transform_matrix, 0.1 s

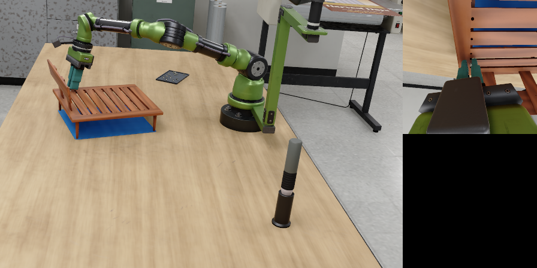R 599 -43 96, 20 11 -97, -50 86 -1, 11. Camera 432 1802 748, -14 -90 -40, -99 11 10
matrix: -0.841 -0.502 0.203 0.599 -0.490 0.865 0.112 -0.043 -0.231 -0.005 -0.973 0.096; gripper: 0.011

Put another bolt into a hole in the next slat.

matrix: -0.851 -0.494 0.179 0.591 -0.485 0.870 0.095 -0.053 -0.202 -0.006 -0.979 0.115
